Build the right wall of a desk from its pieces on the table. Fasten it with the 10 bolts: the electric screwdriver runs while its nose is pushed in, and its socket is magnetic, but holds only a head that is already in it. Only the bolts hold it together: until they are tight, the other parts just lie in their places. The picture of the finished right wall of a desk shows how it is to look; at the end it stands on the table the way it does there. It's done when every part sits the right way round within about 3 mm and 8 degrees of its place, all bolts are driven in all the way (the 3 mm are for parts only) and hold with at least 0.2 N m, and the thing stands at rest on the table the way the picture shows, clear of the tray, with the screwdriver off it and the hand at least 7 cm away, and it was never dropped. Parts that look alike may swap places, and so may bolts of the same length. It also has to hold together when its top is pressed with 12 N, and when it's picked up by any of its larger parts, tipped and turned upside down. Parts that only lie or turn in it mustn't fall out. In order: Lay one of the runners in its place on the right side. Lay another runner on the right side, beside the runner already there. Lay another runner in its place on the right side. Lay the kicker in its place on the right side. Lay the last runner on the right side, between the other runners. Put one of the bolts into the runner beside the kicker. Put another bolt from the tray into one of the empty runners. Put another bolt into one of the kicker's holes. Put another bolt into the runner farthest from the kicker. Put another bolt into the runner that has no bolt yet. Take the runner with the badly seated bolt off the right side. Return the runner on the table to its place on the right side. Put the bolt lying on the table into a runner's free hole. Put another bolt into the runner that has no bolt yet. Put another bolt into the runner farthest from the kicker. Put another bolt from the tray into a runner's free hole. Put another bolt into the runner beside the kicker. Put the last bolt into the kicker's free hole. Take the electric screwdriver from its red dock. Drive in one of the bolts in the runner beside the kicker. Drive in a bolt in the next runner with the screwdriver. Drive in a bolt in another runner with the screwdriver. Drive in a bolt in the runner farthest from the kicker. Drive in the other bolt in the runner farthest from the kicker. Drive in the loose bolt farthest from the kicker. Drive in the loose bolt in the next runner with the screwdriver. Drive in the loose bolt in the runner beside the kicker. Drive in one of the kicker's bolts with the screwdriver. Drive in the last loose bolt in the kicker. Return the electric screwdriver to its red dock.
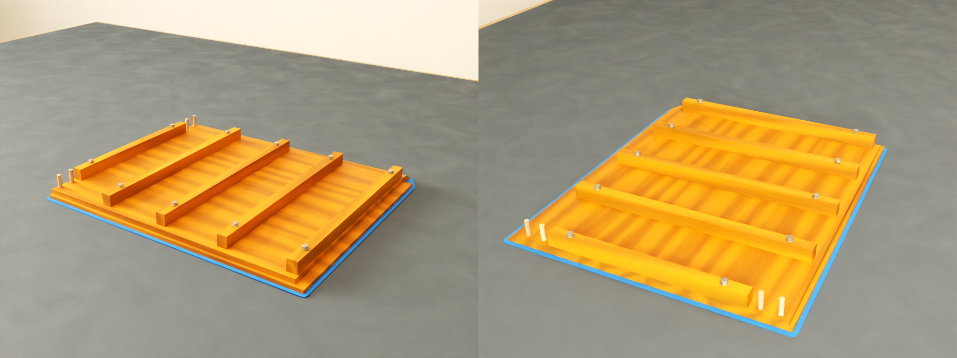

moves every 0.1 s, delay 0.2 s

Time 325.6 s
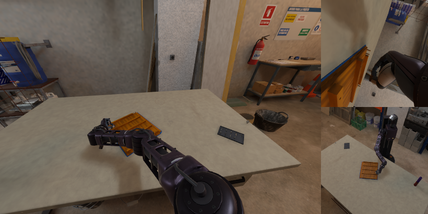C533 R424625389548543576417492556000t515535590i516545592m506537556r492535550l482534545e485591323 E446533

hold
hold
hold
Rt501502499
hold
hold
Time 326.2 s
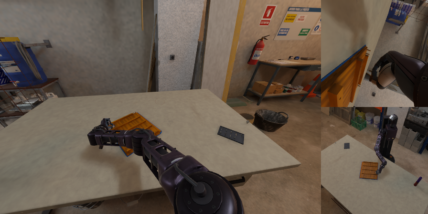C533 R424625389548543576417492556000t515535589i516545592m506537556r492535550l482534545e485591323 E446533

hold
hold
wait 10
Ri500497498
hold
hold
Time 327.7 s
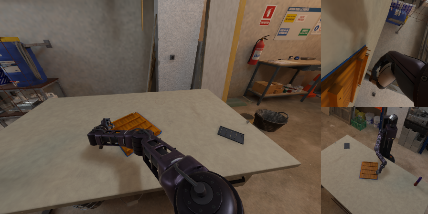C533 R424625389548543576417492556000t515535589i516545592m506537556r492535550l482534545e485591323 E446533

hold
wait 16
Rt500502500
hold
hold
hold
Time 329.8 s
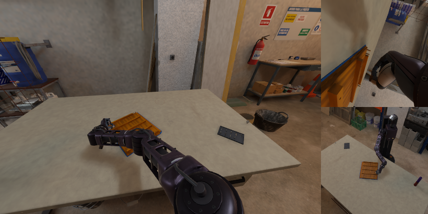C533 R424625389548543576417492556000t515535590i516545592m506537556r492535550l482534545e485591323 E446533

hold
R500497498
R500495498499500500500t500503498
R499493496496499502500
R499493493493498504500
